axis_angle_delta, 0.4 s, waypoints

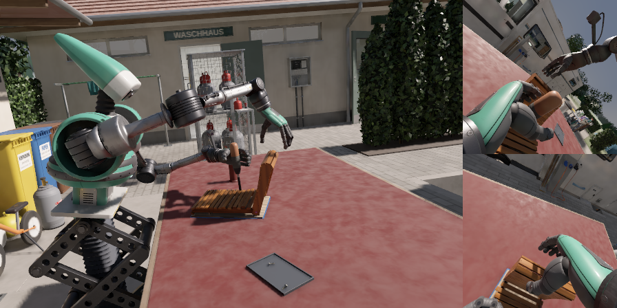R 662 5 240, -17 18 -97, 90 -37 -23, 75, tips 15 3 124, 21 91 125, 4 94 125, -13 93 122, -28 93 108. L 521 74 182, -4 -100 0, -100 4 -2, 76, tips 15 -2 125, 21 -92 126, 4 -92 125, -12 -93 122, -27 -94 107. Base. Camera 359 -1144 481, 12 97 -22, 99 -14 -9

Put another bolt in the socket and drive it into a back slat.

right rotation: -0.06 -0.48 0.87 0.6; gripper: 7.1; thumb: 0.0 0.1 0.0; index: 0.0 -0.1 0.0; middle: 0.0 -0.3 0.0; ring: 0.0 -0.2 0.0; little: 0.0 -0.1 0.1
left position: 0.0 0.0 -0.1; rotation: -0.29 -0.89 0.35 0.9; gripper: 7.5; thumb: 0.0 0.0 0.0; index: 0.0 0.0 0.0; middle: 0.0 0.0 0.0; ring: 0.0 0.0 0.0; little: 0.0 0.1 0.1
base: 0.0 0.0 0.0
